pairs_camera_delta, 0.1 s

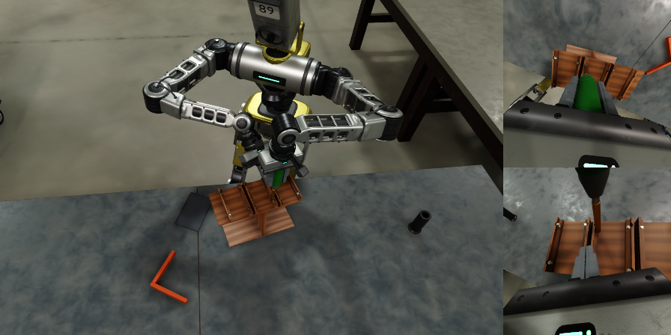R 57 44 1116, 40 90 19, -81 44 -39, 0. L 73 35 997, -4 62 79, -93 25 -25, 33. Base. Camera 1880, 3 -62 -78

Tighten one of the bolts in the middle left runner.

R: position x=+0 y=+1 z=+0 rotation rx=+0.1 ry=+0.0 rz=+0.0 grip=+5 | L: position x=+0 y=+2 z=+1 rotation rx=-0.3 ry=+0.3 rz=-0.2 grip=-33 | base forward=+0 left=+0 turn_left=+0.0
